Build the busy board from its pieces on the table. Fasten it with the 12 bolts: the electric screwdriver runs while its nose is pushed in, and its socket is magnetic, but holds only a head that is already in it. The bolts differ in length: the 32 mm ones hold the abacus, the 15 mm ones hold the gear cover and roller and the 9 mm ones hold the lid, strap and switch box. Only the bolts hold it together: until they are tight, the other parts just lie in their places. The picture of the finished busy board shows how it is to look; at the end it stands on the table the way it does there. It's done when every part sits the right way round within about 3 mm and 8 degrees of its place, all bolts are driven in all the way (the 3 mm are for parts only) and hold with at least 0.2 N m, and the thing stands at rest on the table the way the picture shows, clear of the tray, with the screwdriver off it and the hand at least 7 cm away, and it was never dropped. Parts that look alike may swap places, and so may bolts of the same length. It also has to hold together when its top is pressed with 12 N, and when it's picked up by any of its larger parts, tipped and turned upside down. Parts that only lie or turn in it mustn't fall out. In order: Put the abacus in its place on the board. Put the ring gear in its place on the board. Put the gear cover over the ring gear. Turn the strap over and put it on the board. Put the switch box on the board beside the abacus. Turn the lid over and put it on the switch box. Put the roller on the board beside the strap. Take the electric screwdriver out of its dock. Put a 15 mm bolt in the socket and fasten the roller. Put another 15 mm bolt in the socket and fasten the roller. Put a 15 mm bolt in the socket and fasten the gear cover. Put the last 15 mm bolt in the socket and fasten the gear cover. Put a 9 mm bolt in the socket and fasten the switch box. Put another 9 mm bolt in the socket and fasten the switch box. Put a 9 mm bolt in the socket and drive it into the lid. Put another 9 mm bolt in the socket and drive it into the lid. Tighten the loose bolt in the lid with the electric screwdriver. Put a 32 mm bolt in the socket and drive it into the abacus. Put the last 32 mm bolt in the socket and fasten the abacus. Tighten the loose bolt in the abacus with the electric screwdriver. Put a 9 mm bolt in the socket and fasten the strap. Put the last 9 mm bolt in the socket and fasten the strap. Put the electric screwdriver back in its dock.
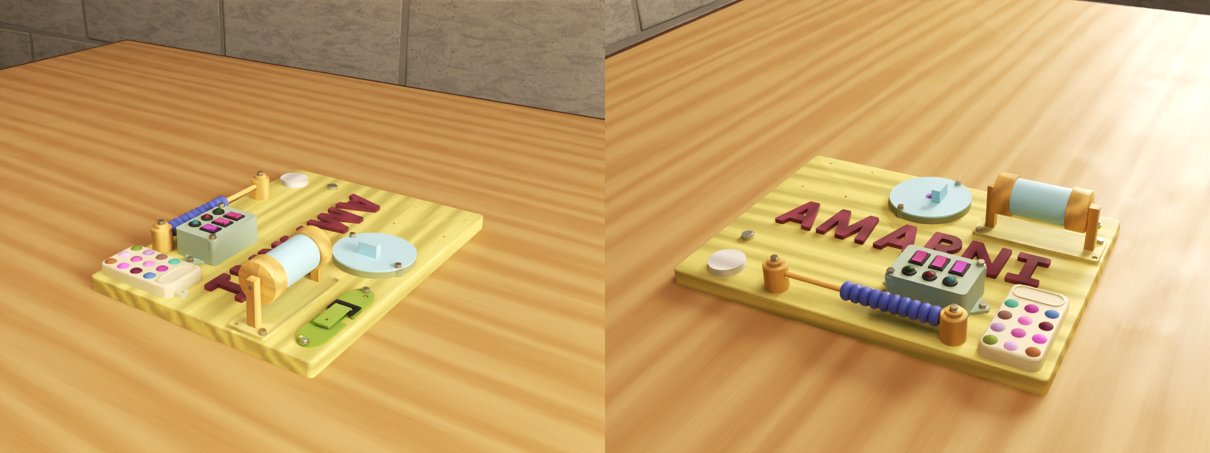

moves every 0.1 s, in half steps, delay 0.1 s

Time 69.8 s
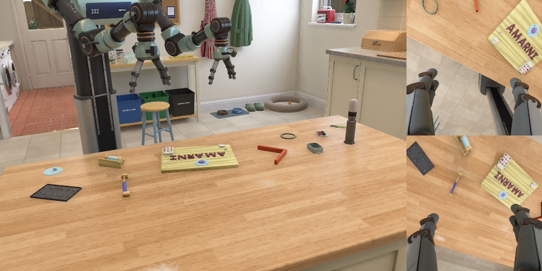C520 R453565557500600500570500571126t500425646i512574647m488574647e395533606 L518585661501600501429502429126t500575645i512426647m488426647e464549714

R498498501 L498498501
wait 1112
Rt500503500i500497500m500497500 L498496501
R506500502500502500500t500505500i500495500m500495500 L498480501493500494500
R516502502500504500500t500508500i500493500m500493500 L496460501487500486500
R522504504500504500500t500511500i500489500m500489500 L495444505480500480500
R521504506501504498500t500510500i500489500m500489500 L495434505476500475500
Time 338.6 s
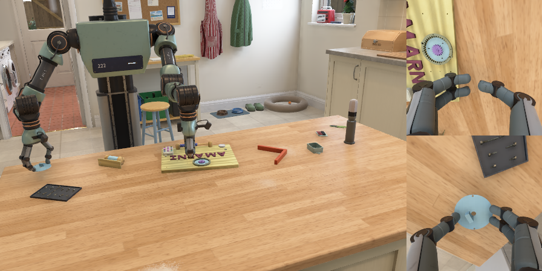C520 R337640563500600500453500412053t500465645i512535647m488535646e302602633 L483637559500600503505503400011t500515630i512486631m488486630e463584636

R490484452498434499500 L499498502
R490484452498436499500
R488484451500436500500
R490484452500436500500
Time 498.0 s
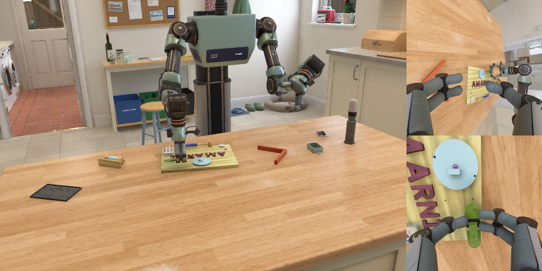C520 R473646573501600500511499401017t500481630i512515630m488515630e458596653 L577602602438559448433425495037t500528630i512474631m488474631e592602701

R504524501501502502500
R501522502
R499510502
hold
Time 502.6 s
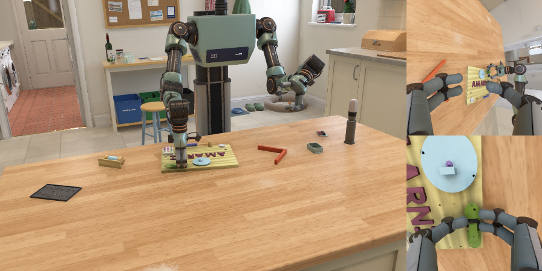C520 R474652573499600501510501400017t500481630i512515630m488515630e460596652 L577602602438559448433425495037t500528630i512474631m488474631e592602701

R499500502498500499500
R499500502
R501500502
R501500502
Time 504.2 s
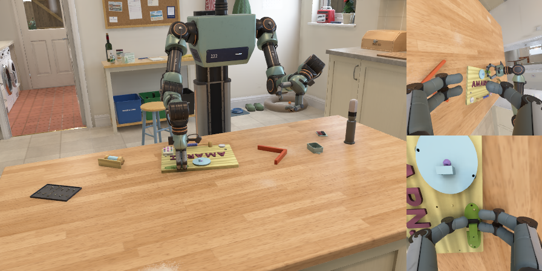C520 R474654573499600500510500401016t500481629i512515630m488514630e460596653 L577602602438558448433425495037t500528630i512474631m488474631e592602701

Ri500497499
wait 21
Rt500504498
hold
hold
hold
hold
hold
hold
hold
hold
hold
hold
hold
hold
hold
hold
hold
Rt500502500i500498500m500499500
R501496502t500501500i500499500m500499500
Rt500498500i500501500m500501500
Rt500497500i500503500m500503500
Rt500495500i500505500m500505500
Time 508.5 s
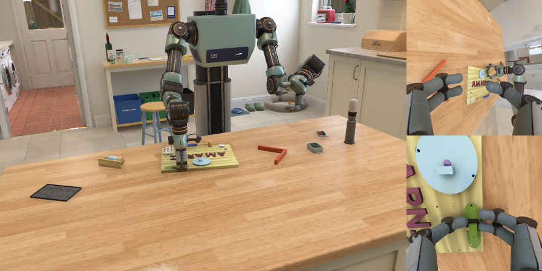C520 R474653573499600500510500401017t500480630i512515630m488514630e460596653 L577602602438559448433425495037t500528630i512474631m488474631e592602701

Rt500493500i500509500m500509500
Rt500496500m500508500
hold
hold
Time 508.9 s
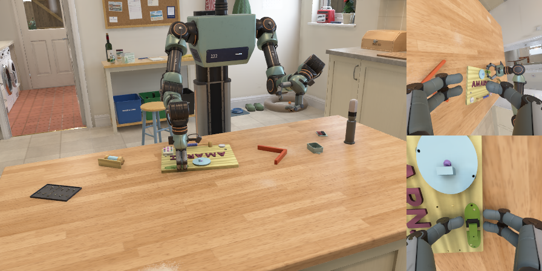C520 R474653573499600500510500401031t500474630i512523630m488523630e460596653 L577602602438558448433425495037t500528630i512474631m488474631e592602701

hold
hold
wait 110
R499490502
R499478502
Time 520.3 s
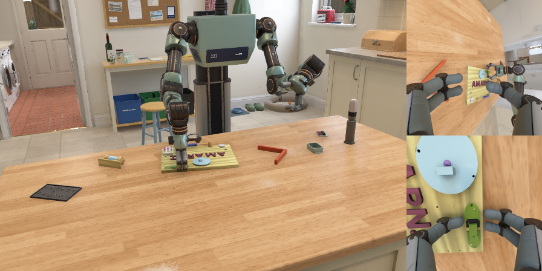C520 R474653573499600500510500401033t500474630i512524630m488524630e460596653 L577602602438559448433425495037t500528630i512474631m488474631e592602701

R499464502
R501452502
R501450502
R499458502
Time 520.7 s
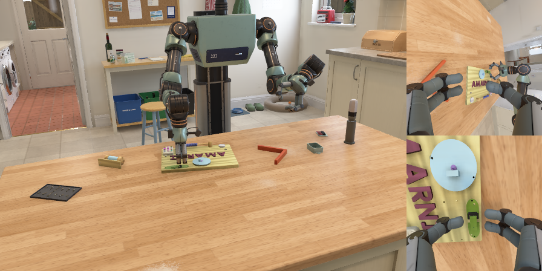C520 R474645573499600499510500401033t500474630i512524630m488524630e459596653 L577602602438558448433425495037t500528630i512474631m488474631e592602701

R499474502
R499486502
hold
hold
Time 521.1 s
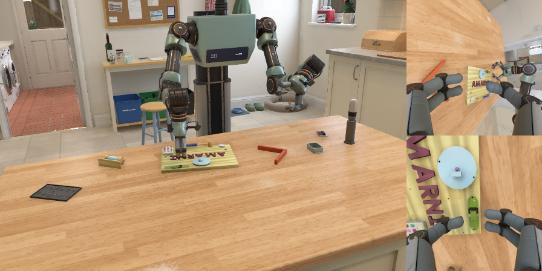C520 R474641573499600500510500401033t500474630i512524630m488524630e459595652 L577602602438559448433425495037t500528630i512474631m488474631e592602701

R501498502
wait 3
Rt500498503i500503503m500503503
Rt500487512i500514512m500514512
Rt500470517i500532517m500532517
Rt500459513i500540513m500540513
Rt500465505i500534505m500534505
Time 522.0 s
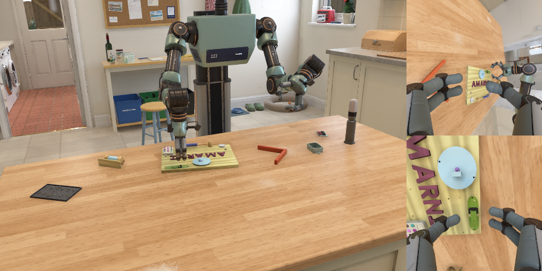C520 R474641573499600500510500401060t500461641i512539642m488539642e459595652 L577602602438559448433425495037t500528630i512474631m488474631e592602701

Rt500478499
Ri500509499m500509499
Rm500503499
hold
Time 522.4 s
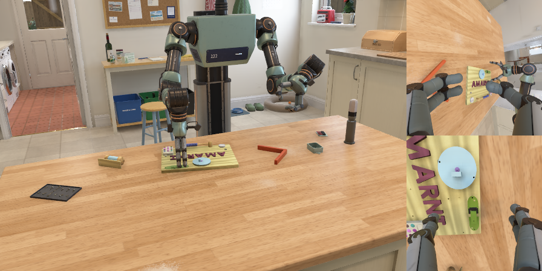C520 R474641573499600500510500401126t500425646i512574647m488574647e459595652 L577602602438559448433425495037t500528630i512474631m488474631e592602701

hold
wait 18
R503496503t500501500i500499500m500499500 L499494502
R515488504t500505502i500495502m500496502 L499486504
R531480506500498500500t500513504i500490503m500490503 L499474504
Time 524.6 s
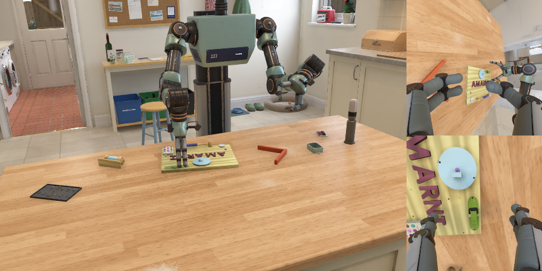C520 R474640573499600500510500401126t500425646i512574647m488573647e459595652 L577601602438559448433425495037t500528630i512474631m488474631e592602700

R555478511500496500500t500525506i500481505m500481505 L501464502
R573482513500496500500t500524504i500481504m500481504 L501460502
R581482515500496500500t500529502i500477503m500477503 L501468502
R585480516500494500500t500518500i500486501m500486501 L501476502
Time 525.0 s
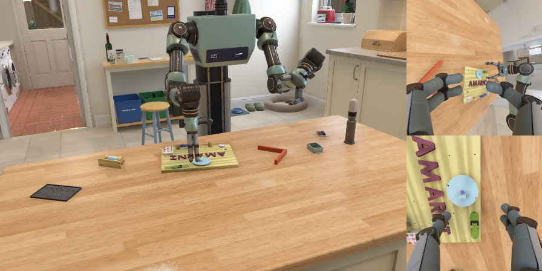C520 R487637575500600500513500401088t500450652i512555652m488555652e466596652 L577594602438559447433426495037t500528630i512474631m488474631e592600698

R587482517498494499500t500516497i500487499m500487499 L501486502
R587484517498496499500t500507496i500493498m500493498
R586484519500496500500t500511494i500489496m500489496
R586482519500494500500t500508495i500490496m500490496
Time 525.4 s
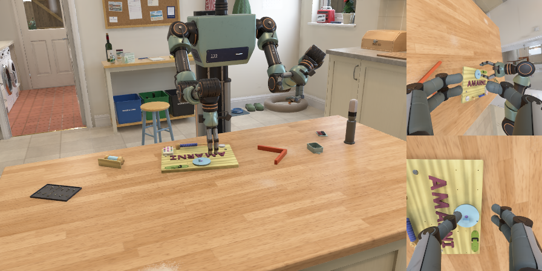C520 R506633578500600499517499401054t500468649i512539651m488539651e480596653 L577592602438559448433425495037t500528630i512474631m488474631e593599697

R576484516t500500497i500498497m500498497
R564486515500496500500t500497499i500497498m500497498
R547488510t500485500i500507499m500507499
R530492506t500483500i500511499m500511499
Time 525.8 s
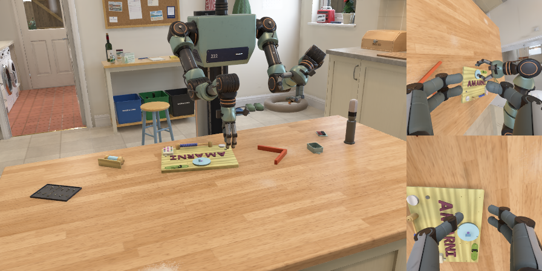C520 R522630582500600499520499402044t500471645i512532647m488532647e493593655 L578592602438558448434425495037t500528630i512474631m488474631e593599697

hold
R501498502t500492500
hold
Rm500502500
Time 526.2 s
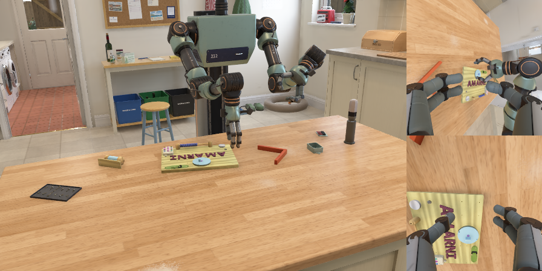C520 R525630582500600499520499402071t500455645i512543647m488543646e495592655 L578592602438558448434425495037t500528630i512474631m488474631e593599697

Ri500501500
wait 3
B500505500
B500514500
B500526500
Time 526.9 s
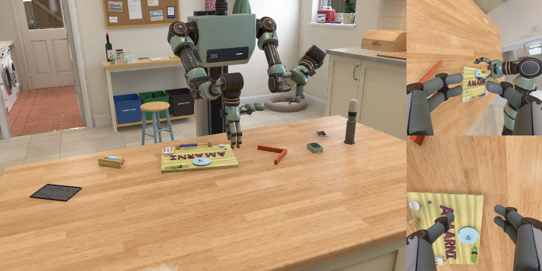C520 R526630582500600499520499402072t500455645i512544647m488544646e496592655 L578592602438559448433426495037t500528630i512474631m488474631e593599697

B500536500
B500545500
B500552500
B499560500
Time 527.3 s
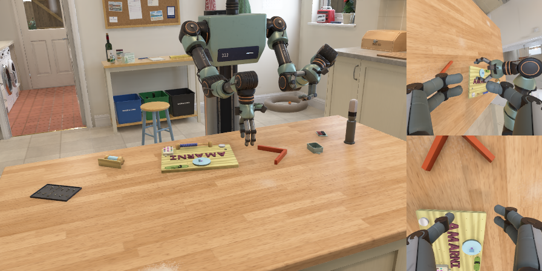C520 R542630588500600499520499402072t500455645i512544647m488544646e510592660 L595592608438559447433426495037t500528630i512474631m488474631e607599702

B499562500
B500565501
B500565501
B500565500
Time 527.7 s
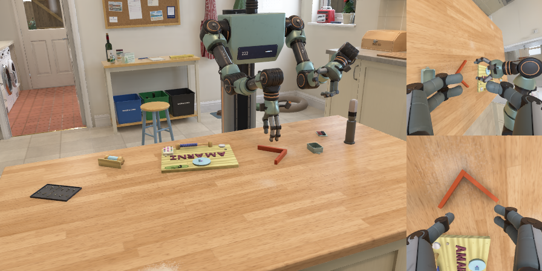C520 R568630598500600499520499402072t500455645i512544647m488544646e535592669 L621592618438558447434425495037t500528630i512474631m488474631e633599711

B500562500
B500557500
B499549500
B499540500
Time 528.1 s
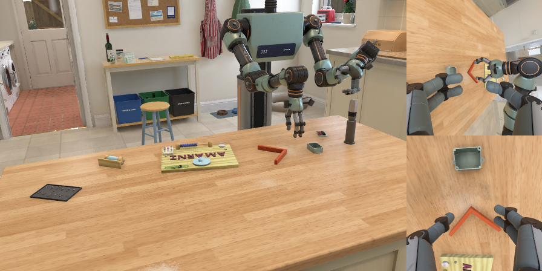C520 R594630606499600499520499402072t500455645i512544647m488544646e561592678 L646592627438558447434425495037t500528630i512474631m488474631e658599720

B500530500
B500520500
B500509500
hold
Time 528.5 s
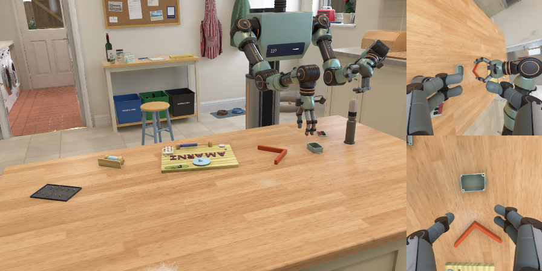C520 R605630611499600499520499402072t500455645i512544647m488544646e574592683 L657592631438558447434425495037t500528630i512474631m488474631e671599725

hold
hold
hold
hold
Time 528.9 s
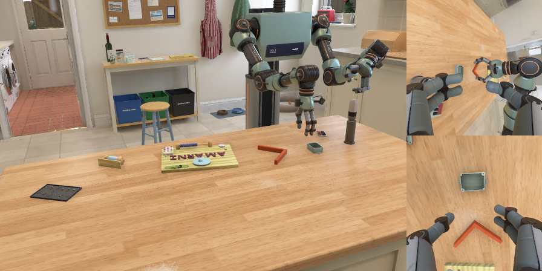C520 R604630610500600499520499402072t500455645i512544647m488544646e574592683 L656592630438559447433426495037t500528630i512474631m488474631e672599725

hold
hold
hold
hold
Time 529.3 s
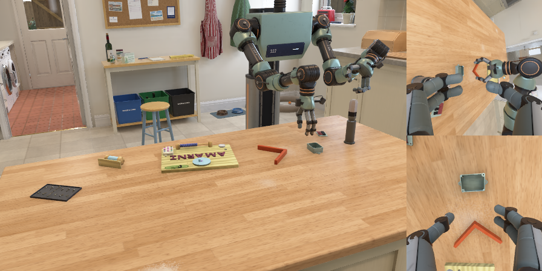C520 R604630610500600499520499402072t500455645i512544647m488544646e574592683 L657592631438558447434425495037t500528630i512474631m488474631e672599725

hold
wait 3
R499504502
R499514502
R501526504
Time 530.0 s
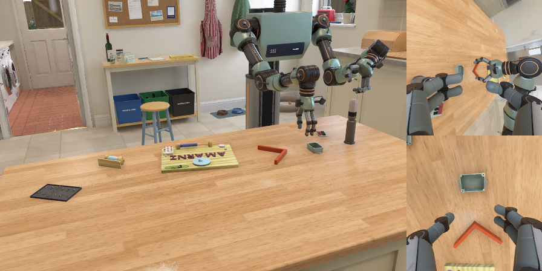C520 R604631610500600499520499402072t500455645i512544647m488544646e574592683 L657592631438558447434425495037t500528630i512474631m488474631e672599725

R501536504
R501536502
R501528502
R499516502
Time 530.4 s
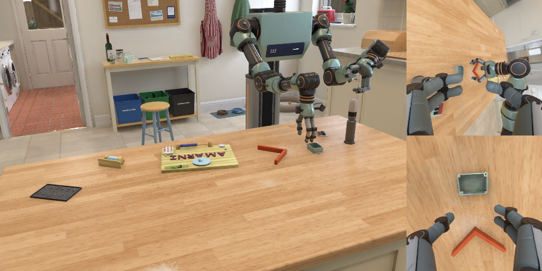C520 R605638610500600499520499402072t500455645i512544647m488544646e574593684 L657592631438558447434425495037t500528630i512474631m488474631e672599725

hold
hold
hold
R499498502
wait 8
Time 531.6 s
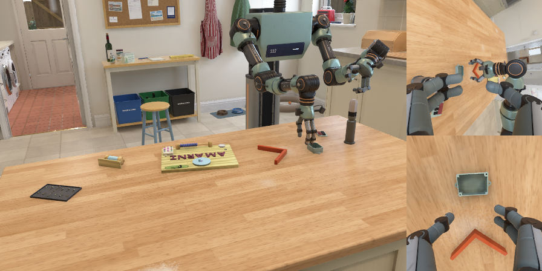C520 R605640610500600499520499402072t500455645i512544647m488544646e574594685 L657592631438558447434425495037t500528630i512474631m488474631e672599725

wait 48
R509504505
R523510508500498500500
R534516511
R544522512499498498500
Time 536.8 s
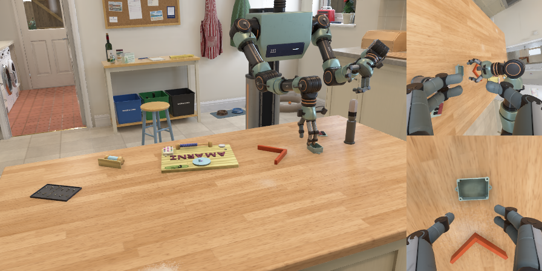C520 R608642611500600499521499402072t500455645i512544647m488544646e575593685 L657592631438558447433425495037t500528630i512474631m488474631e672599725

R543524511
R538524512
R523524508
R509524505
